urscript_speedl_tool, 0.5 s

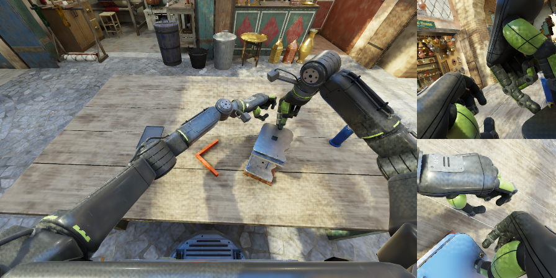R 265 390 397, -8 93 -35, 21 36 91, 9, tips 15 29 125, 15 64 125, 6 43 74, -10 40 66, -22 39 60. L 260 407 485, 75 66 5, -55 66 -51, 11, tips 18 -29 107, 18 -66 108, 6 -43 74, -10 -40 66, -22 -40 59. Base. Head 0 50. Camera 558, 0 77 64, 100 0 0

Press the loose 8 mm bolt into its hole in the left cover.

speedl(in_tool([0.000, 0.000, 0.005, 0.00, 0.00, 0.00]), a=5) # right
rq_move(230) # right
set_thumb([0.000, 0.000, 0.000]) # right
set_index([0.000, 0.000, 0.000]) # right
set_middle([0.000, 0.000, 0.000]) # right
set_ring([0.000, 0.000, 0.000]) # right
set_little([0.000, 0.000, 0.000]) # right
speedl(in_tool([0.000, 0.000, 0.000, 0.00, 0.00, 0.00]), a=5) # left
rq_move(226) # left
set_thumb([0.000, 0.000, 0.000]) # left
set_index([0.000, 0.000, 0.000]) # left
set_middle([0.000, 0.000, 0.000]) # left
set_ring([0.000, 0.000, 0.000]) # left
set_little([0.000, 0.000, 0.000]) # left
set_base([0.000, 0.000, 0.000])
set_head([0.00, 0.00])
